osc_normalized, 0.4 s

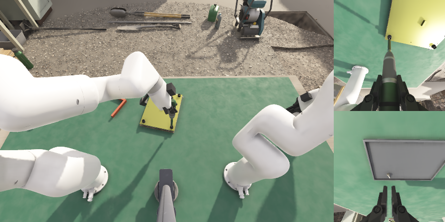R 386 -693 59, 9 37 -93, -97 24 0, 8. L 307 -30 223, -1 -46 -89, 100 -2 0, 30. Camera -90 -1 795, 55 -1 -84, -2 -100 0

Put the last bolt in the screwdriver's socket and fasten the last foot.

[-0.001, 0.003, -0.020, 0.000, 0.000, 0.000, 0.79, 0.000, 0.001, 0.000, 0.000, 0.000, 0.000, 0.99]
